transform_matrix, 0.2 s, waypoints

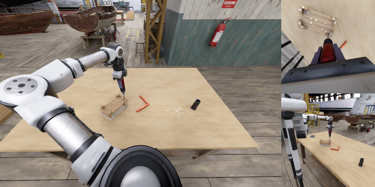R 743 129 261, 0 0 -100, 99 -15 0, 36. Base. Head 0 46. Camera 250 0 680, 69 0 -72, 0 -100 0
matrix: 0.150 0.989 -0.004 0.743 0.989 -0.150 -0.002 0.129 -0.002 -0.004 -1.000 0.261; gripper: 0.036
base: 0.000 0.000 0.000
head: -0.001 0.804

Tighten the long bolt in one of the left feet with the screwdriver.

matrix: 0.150 0.989 -0.003 0.743 0.989 -0.150 -0.001 0.129 -0.002 -0.003 -1.000 0.258; gripper: 0.000
